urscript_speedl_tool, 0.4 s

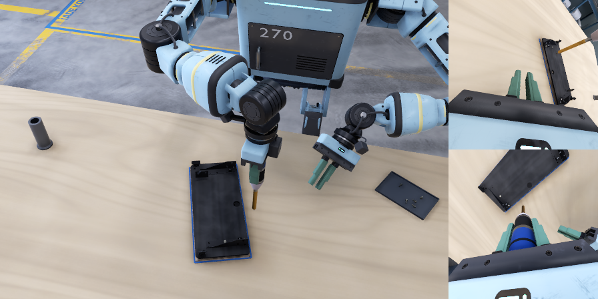R 80 740 636, 1 100 1, 35 -1 94, 35. L 249 877 717, -54 61 -58, -84 -45 31, 12. Base. Camera 959, 0 72 69, 100 -1 0

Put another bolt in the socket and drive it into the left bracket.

speedl(in_tool([0.123, -0.155, 0.008, 0.02, 0.00, 0.37]), a=5) # right
rq_move(197) # right
speedl(in_tool([-0.003, -0.098, -0.083, 0.25, -0.21, -1.21]), a=5) # left
rq_move(227) # left
set_base([0.000, 0.000, 0.000])
